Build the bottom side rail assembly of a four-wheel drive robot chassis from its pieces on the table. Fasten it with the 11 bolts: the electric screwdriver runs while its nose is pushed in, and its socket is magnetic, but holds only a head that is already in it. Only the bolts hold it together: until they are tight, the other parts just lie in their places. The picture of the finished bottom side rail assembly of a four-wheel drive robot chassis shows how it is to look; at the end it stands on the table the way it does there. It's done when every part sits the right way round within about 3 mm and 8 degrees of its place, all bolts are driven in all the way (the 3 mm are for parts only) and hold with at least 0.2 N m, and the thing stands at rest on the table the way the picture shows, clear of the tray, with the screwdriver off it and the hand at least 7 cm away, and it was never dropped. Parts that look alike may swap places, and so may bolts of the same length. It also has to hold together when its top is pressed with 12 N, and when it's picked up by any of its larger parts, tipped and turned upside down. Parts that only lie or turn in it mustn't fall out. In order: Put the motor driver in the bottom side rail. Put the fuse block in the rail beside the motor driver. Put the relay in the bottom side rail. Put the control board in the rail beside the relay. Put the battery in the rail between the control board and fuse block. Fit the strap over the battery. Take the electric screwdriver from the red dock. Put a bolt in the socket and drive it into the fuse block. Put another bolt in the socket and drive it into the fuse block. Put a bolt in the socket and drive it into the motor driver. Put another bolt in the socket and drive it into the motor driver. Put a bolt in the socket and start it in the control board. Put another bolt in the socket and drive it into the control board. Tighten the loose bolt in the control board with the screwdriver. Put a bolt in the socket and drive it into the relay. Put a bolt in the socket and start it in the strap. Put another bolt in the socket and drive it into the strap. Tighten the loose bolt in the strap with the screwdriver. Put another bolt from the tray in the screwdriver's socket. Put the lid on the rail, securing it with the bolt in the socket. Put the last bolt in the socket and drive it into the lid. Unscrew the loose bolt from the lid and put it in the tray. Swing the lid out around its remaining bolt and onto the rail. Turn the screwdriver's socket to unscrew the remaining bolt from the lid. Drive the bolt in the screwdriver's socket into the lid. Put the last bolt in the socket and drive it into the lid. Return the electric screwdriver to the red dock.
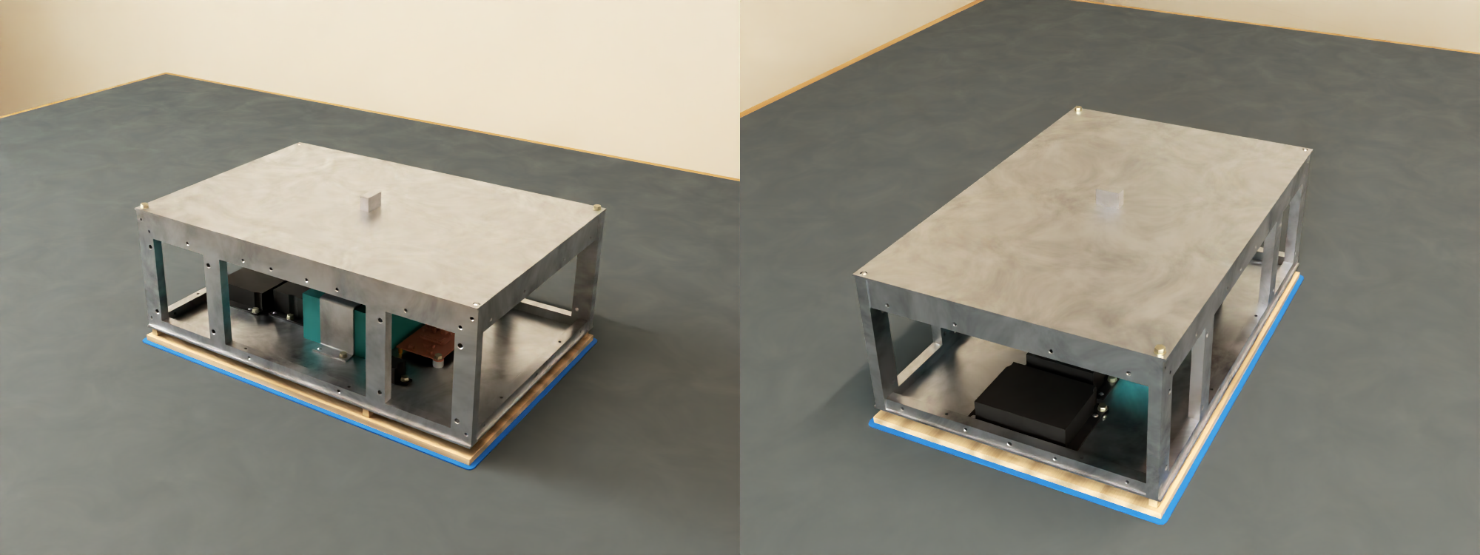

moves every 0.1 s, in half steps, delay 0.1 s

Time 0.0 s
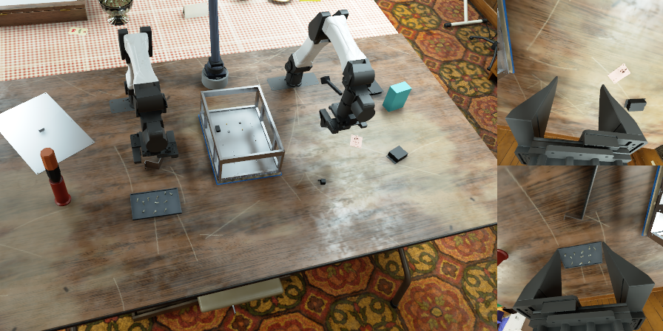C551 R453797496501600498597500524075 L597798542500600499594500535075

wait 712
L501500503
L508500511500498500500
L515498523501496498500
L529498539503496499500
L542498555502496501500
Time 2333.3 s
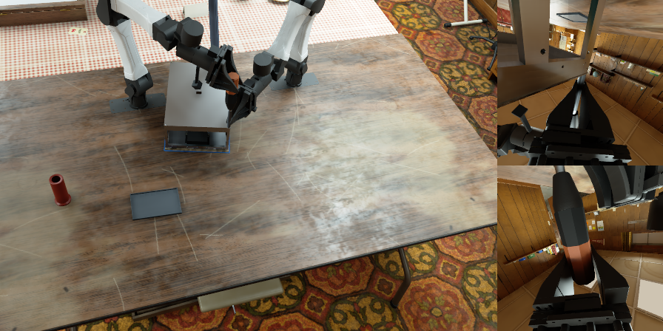C551 R515753525592524469532499595035 L512794528445508417584501445011

hold
hold
hold
hold
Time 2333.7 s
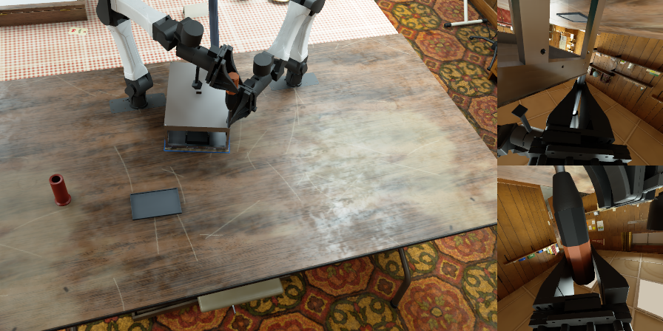C551 R515753525592524469532499595035 L512794528445508417584501445011

hold
R470586525527498531500
R471582526526488529500
R472578529527476527500
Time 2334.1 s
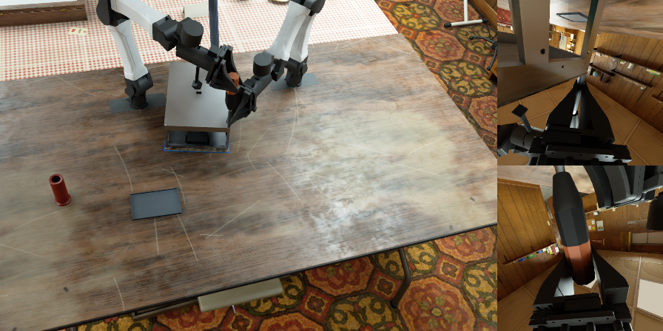C551 R515753525592524470531499595035 L512794528445508417584501445011

R474572529528466525500
R477568529527462522500
R478562525525462522500
R478558520523466521500
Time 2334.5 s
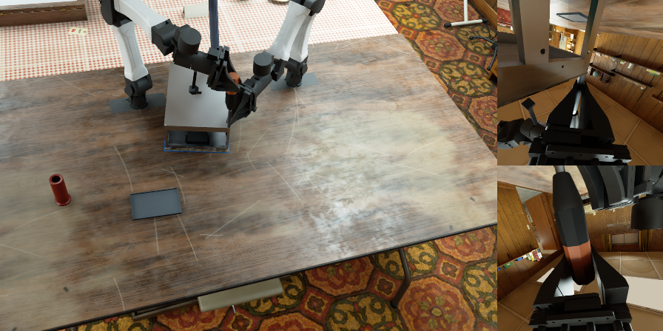C551 R515753526597523493508499600035 L512794528445508417584501445011

R478558518522478522500
R479558514
hold
hold
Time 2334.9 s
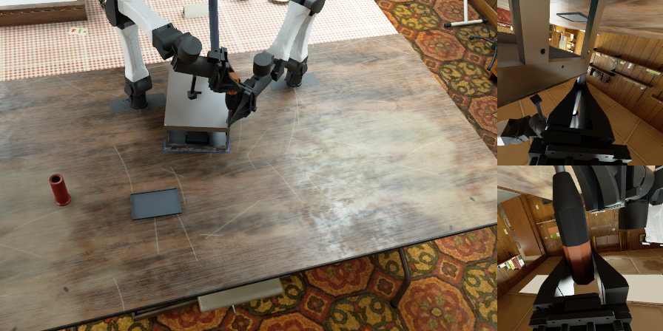C551 R515753527597524508492499600035 L512794528445508417584501445011

hold
hold
hold
hold
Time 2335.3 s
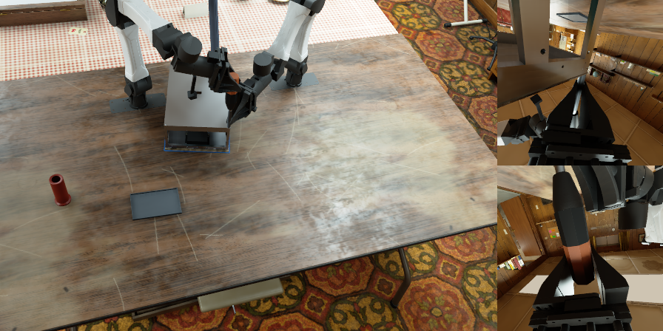C551 R515753527597524508492499600035 L512794528445508417584501445011

hold
R481550511517506520500
R485536508512506515500
R489524504510504512500
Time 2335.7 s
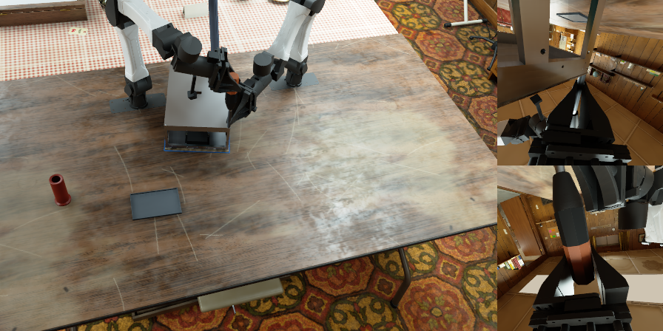C551 R515753527597523508492499600035 L512794528445508417584501445011

R493512501507504508500
R496502503502502505500
R498498499499500502500
R502490496496500498500
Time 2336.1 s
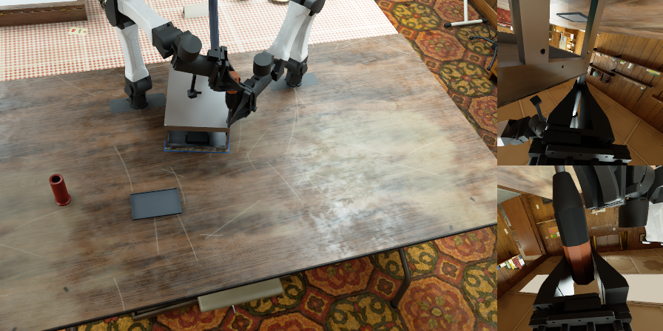C551 R515752527597524507493499600035 L512794528445508417584501445011

R504480497494498495500
R504476497490498493500
hold
hold
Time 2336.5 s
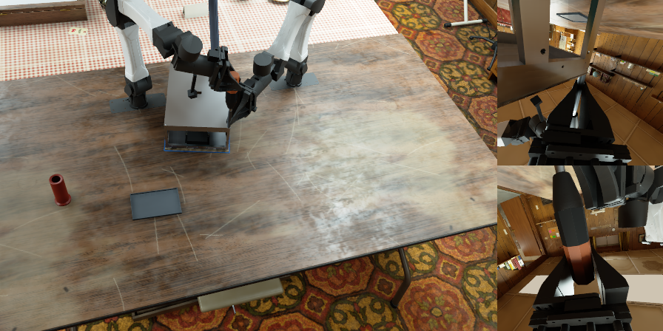C551 R515752527597524508492499600035 L512794528446508417584501445011

hold
hold
hold
hold
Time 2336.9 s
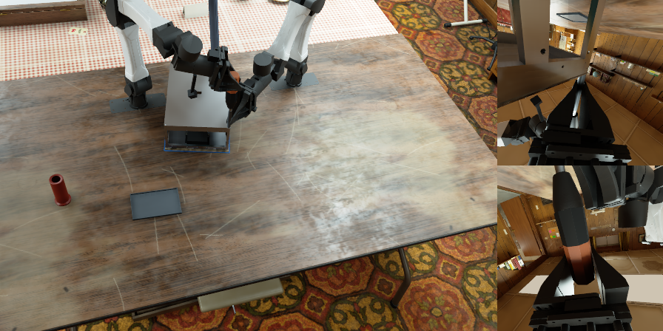C551 R515752527597524508492499600035 L512794528446508417584501445011

hold
hold
hold
hold
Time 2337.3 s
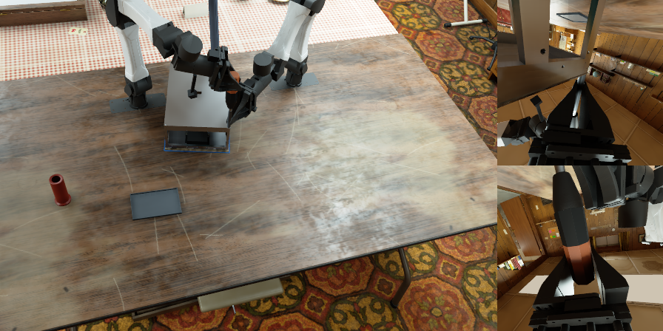C551 R515752527597524508492499600035 L512794528446508417584501445011

hold
hold
hold
hold
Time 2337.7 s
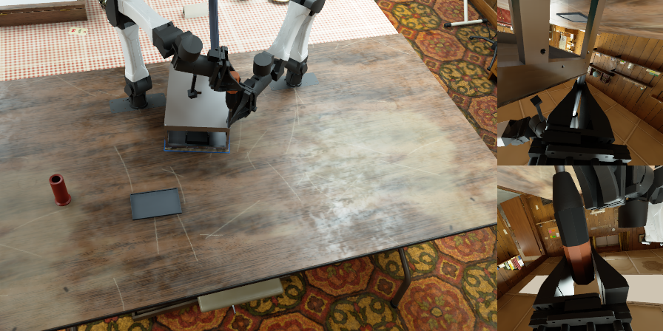C551 R515752527597524508492499600035 L512794528446508417584501445011

hold
hold
hold
hold
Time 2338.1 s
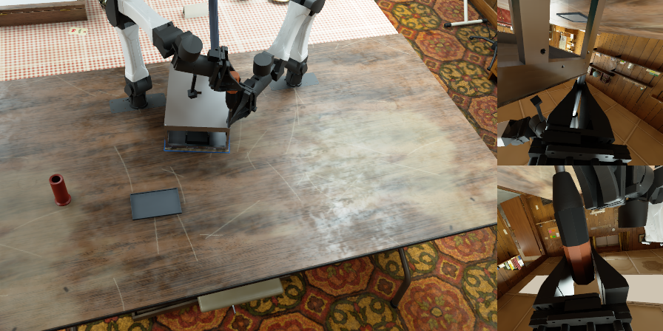C551 R515752527597524508492499600035 L512794528446508417584501445011

hold
hold
hold
hold
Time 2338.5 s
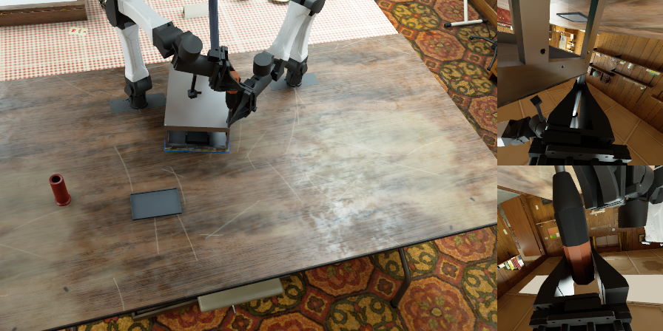C551 R515752527597524508492499600035 L512794528446508417584501445011

hold
hold
hold
hold
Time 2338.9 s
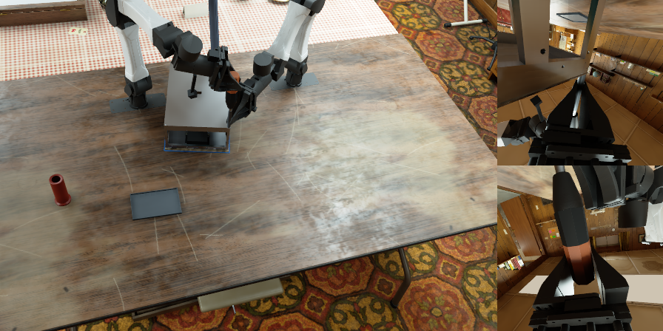C551 R515752527597524508492499600035 L512794528446508417584501445011

hold
hold
hold
hold
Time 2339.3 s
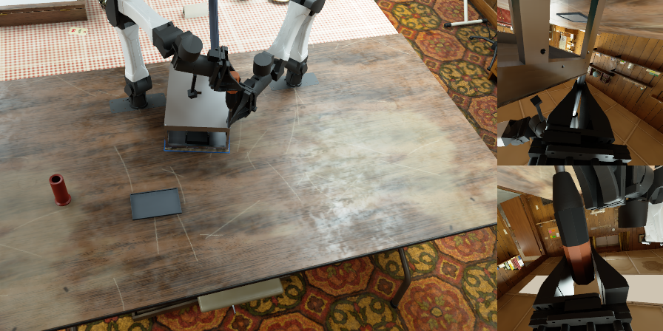C551 R515752527597524508492499600035 L512794528446508417584501445011

hold
hold
hold
hold
